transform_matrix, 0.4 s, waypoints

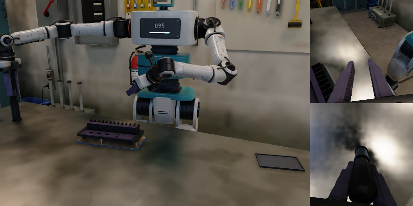R 390 -700 149, 0 0 -100, -100 -9 0, 33. L 377 -65 196, -49 -70 -52, -86 49 15, 30. Base. Camera 1460 332 495, -92 -25 -29, -26 97 0
right matrix: 0.085 -0.996 0.000 0.390 -0.996 -0.085 -0.002 -0.700 0.002 0.000 -1.000 0.149; gripper: 0.033
left matrix: -0.150 -0.857 -0.494 0.377 -0.521 0.493 -0.697 -0.065 0.840 0.153 -0.521 0.196; gripper: 0.030
base: 0.000 0.000 0.000

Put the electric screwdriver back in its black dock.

right matrix: 0.086 -0.996 0.001 0.389 -0.996 -0.086 -0.003 -0.700 0.003 -0.001 -1.000 0.149; gripper: 0.056
left matrix: -0.151 -0.856 -0.494 0.377 -0.522 0.493 -0.696 -0.065 0.840 0.153 -0.521 0.196
